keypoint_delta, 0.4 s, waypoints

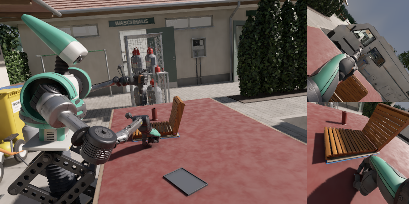R -75 475 1053, -24 95 20, 64 0 77, 0, tips 18 36 107, 18 58 108, 6 43 74, -10 40 66, -21 39 60. L -60 152 1383, 66 0 -75, -75 0 -66, 0, tips 66 -95 79, 21 -43 77, 5 -39 75, -11 -36 73, -28 -42 75. Base. Camera 481, -2 22 97, 100 9 0

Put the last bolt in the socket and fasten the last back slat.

R499504500t500500500i500500500m500500500r500500500l500500500 L500499500499501500499501500t499499499i500500496m500498495r500498496l500500499 B500500500
